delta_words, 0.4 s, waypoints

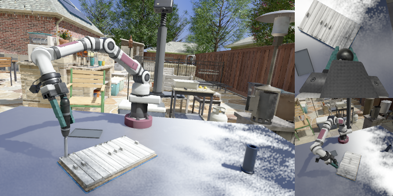R -265 239 612, 41 90 -15, -33 0 -94, 31. Camera 396, 2 21 98, 100 -7 0

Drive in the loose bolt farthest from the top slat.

R right 1 up 12 tipaway 0 close 31
